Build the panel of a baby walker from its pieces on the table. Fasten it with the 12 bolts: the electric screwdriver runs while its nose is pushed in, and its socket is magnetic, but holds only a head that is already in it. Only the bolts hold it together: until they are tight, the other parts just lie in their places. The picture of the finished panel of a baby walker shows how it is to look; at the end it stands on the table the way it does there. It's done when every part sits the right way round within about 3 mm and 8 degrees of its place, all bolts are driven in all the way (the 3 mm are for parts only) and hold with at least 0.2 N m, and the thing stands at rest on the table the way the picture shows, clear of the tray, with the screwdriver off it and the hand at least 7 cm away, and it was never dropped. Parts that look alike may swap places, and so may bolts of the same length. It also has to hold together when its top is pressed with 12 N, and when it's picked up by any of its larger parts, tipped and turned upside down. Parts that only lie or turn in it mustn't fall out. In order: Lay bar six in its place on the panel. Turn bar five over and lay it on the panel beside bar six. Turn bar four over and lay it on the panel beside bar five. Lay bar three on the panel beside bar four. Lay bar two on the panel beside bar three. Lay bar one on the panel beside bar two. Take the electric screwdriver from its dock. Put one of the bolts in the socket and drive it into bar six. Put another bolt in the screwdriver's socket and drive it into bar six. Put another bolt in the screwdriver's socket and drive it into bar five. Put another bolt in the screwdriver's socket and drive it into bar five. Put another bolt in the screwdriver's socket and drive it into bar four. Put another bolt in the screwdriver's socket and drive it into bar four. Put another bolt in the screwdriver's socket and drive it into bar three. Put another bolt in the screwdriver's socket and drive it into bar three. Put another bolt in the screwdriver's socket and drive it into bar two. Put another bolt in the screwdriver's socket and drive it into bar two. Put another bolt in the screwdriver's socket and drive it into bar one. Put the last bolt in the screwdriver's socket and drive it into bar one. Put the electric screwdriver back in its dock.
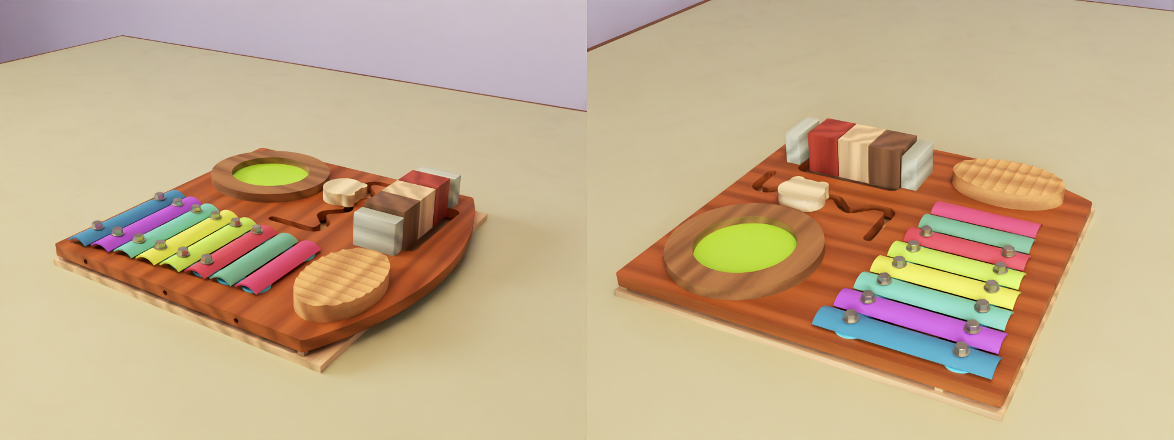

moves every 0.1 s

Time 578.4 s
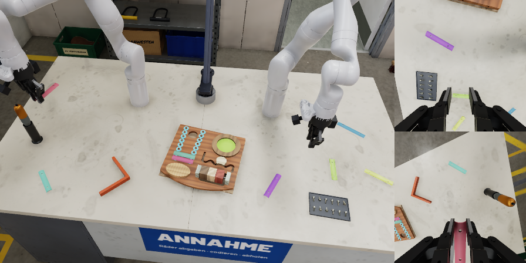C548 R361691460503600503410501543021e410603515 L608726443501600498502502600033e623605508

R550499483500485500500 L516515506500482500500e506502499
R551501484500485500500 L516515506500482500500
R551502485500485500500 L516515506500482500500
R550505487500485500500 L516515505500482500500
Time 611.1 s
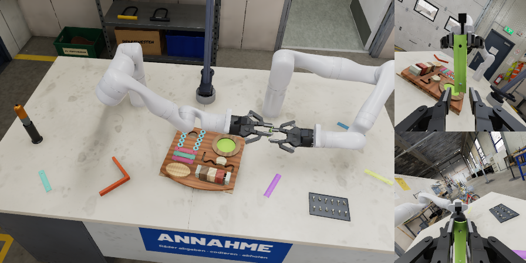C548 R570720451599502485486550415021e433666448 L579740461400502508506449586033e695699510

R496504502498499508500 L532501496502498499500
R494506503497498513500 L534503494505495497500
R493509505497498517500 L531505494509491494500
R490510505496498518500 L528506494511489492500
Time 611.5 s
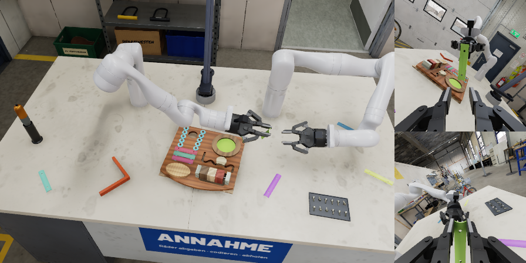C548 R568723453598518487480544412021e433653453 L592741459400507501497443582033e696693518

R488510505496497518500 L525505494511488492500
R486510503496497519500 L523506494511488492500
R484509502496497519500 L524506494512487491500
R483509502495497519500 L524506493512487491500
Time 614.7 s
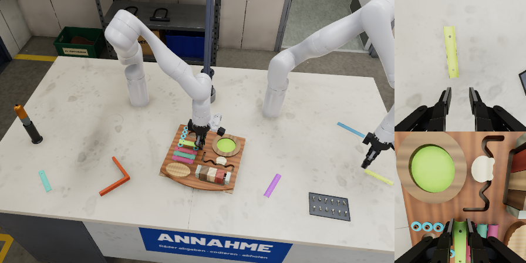C548 R505761465503600499472500404021e444630472 L675759442496600496438494422033e642622485

L512504498507494495500
L506502499504497497500
hold
hold
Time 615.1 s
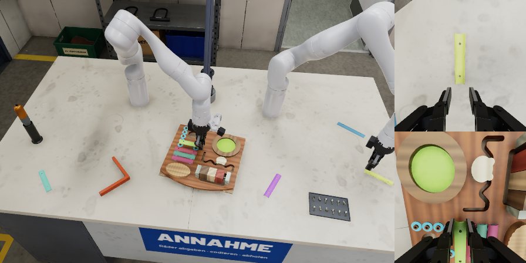C548 R505761465503600499472500404021e444630472 L678760442500600502443502418033e639624479

hold
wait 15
R500502500
R500507500500500499500
R500510501
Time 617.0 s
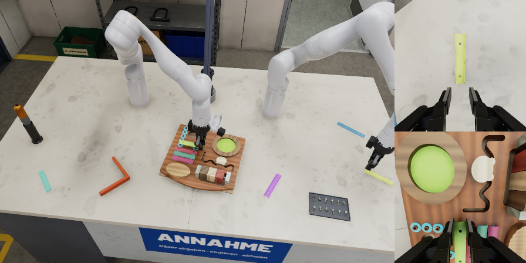C548 R505762465503600499472500404021e444630471 L678760442500600502443502418033e639623479

R499509500
R500507500
R500506500
R501504500500499500514
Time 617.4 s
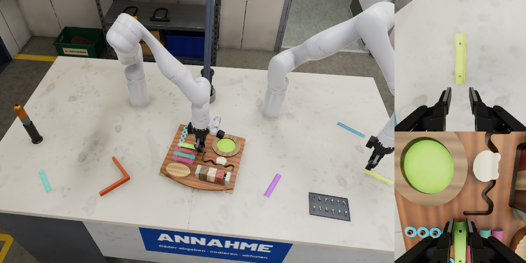C548 R505765465503600499472500404021e445632470 L678760442500600502443502418033e639623479

R500501500500499500505
R500500500
hold
R503500499
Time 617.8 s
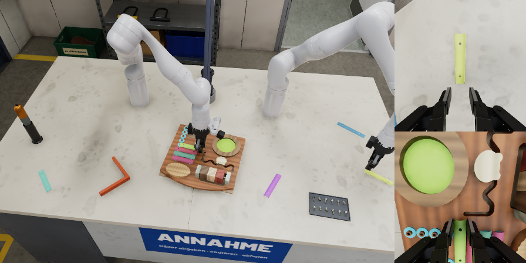C548 R505766465503600499473500404027e446632470 L678760442500600502443502418033e639623479

R507499498
R511499497
R513498497
R509499498
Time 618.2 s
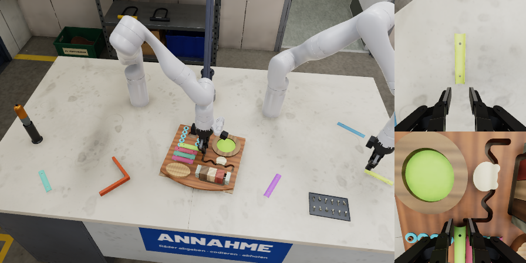C548 R509765464503600499473500404027e448633469 L678760442500600502443502418033e639623479

R505500499
hold
R500500500
R499499499500500500482
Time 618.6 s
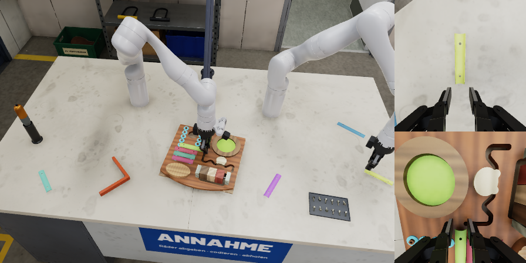C548 R511765464503600499473500404027e449634469 L678760442500600502443502418033e639623479

hold
R500500500
hold
R498500501
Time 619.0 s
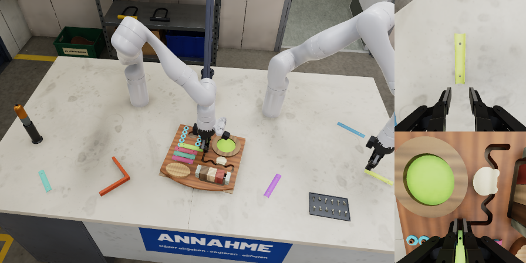C548 R510765463503600499473500404007e449634469 L678760442500600502443502418033e639623479

R494500502
R491500502
R490501502
R492500502
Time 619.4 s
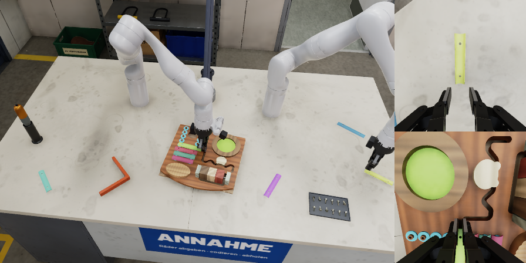C548 R507765464504600499473500404007e447633470 L678760442500600502443502418033e639623479

R494500502
hold
hold
R500498499500500500533
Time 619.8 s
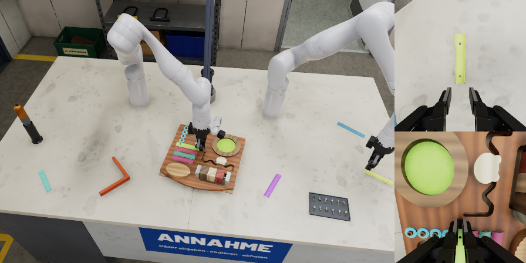C548 R506765465503600499473500404007e446632470 L678760442500600502443502418033e639623479

R502495499
R503490499
R503485500
R501484499
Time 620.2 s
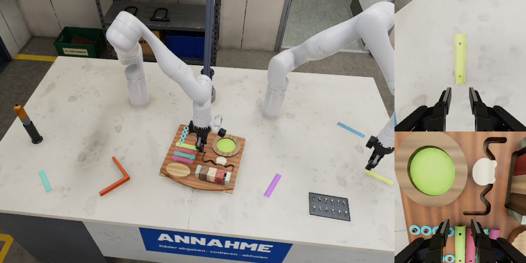C548 R507761464504600499473500404040e445630471 L678760442500600502443502418033e639623479

R500488500
R499493500
hold
hold
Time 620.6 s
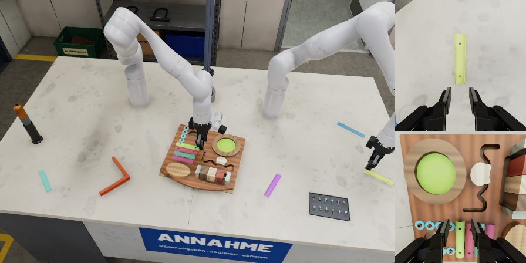C548 R507757464504600499473500404040e443628473 L678760442500600502443502418033e639623479

hold
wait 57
L501502500
L501506500
L501512500
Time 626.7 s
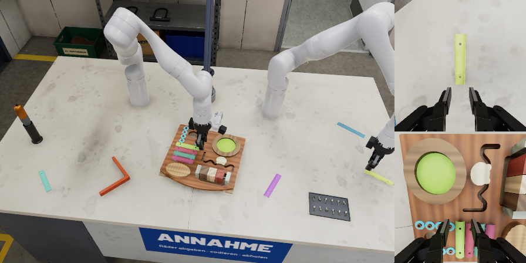C548 R507758464503600499473500404040e443629473 L679761442500600502443502418033e639624478

L500517500
L500519500
L500514500
L501508499
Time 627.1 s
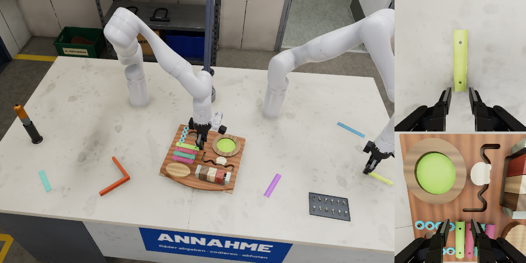C548 R507758464503600499473500404040e443629473 L679768442500600502443502418033e642628476

L501505500
L500504500
hold
hold
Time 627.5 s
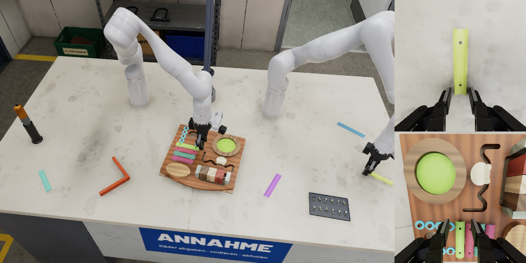C548 R507758464503600499473500404040e443629473 L679769442500600502443502418033e643629475

L500500500500500500485
hold
hold
hold
